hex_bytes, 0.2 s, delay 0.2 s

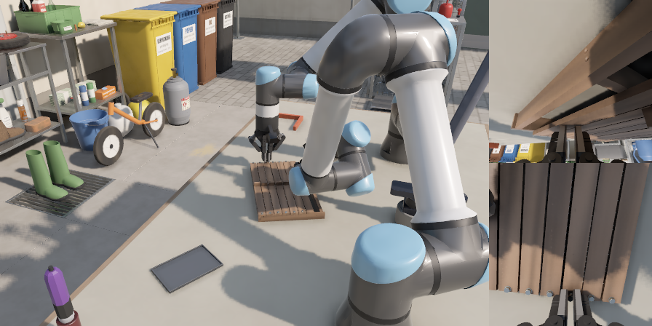R 65 637 1258, 0 100 0, -98 0 -18, 5. L 168 643 1176, -45 68 58, -79 0 -62, 8. Camera 1454, -1 47 88, 100 2 0

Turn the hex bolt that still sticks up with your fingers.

800801800800800800FFF800800800800800800E68
